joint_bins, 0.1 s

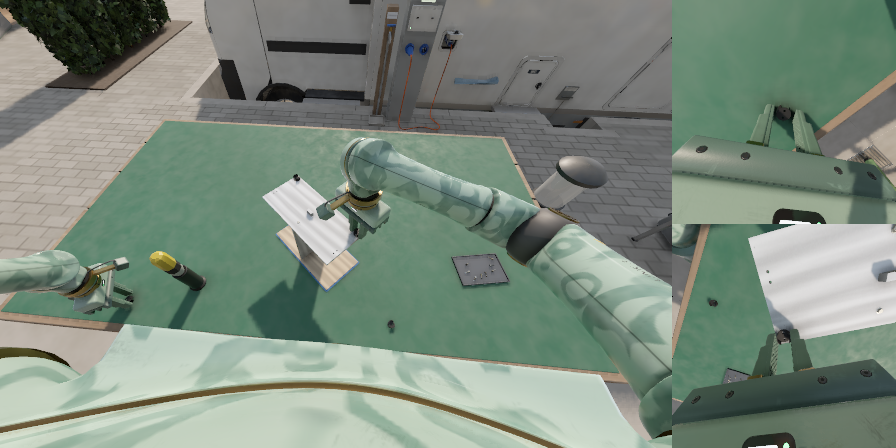R joints 62 14 -72 100 106 -129 -15, 400 -19 213, 0 0 -100, 66 75 0, 19. L joints 57 81 -116 72 121 -34 -73, 228 622 20, 0 0 -100, -87 -49 0, 28. Torso joints 410. Base. Head 5 57. Camera 113 7 674, 55 5 -84, 9 -100 0

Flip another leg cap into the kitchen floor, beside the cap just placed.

128 128 128 128 128 128 128 0 128 128 128 128 129 128 128 0 128 128 128 128 128 128
